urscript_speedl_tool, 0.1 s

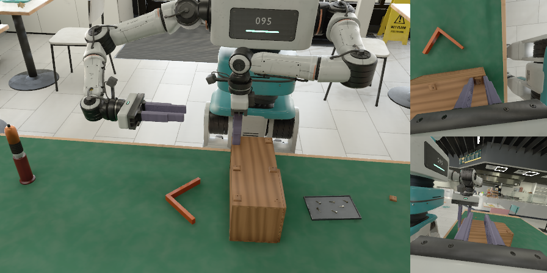R -62 546 900, 100 0 -10, -10 0 -100, 34. L 106 664 952, 0 100 0, 5 0 100, 30. Base. Camera 813, 1 57 82, 100 -1 0

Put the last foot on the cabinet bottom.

speedl(in_tool([0.000, 0.000, 0.000, 0.00, 0.00, 0.00]), a=5) # right
rq_move(188) # right
speedl(in_tool([0.000, 0.001, -0.050, 0.00, 0.00, 0.00]), a=5) # left
rq_move(195) # left
set_base([0.000, 0.000, 0.00])
